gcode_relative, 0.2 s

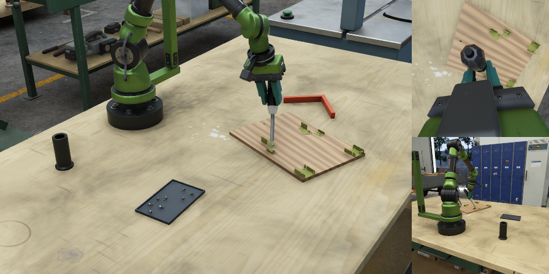R 407 110 887, 11 26 -96, 96 23 17, 28. Camera 1064 -1059 1503, -53 70 -48, 80 59 -2

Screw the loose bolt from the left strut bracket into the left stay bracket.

G91 G1 X-2.5 Y2.3 Z4.8 A0.0 B0.0 C0.0 S0.1
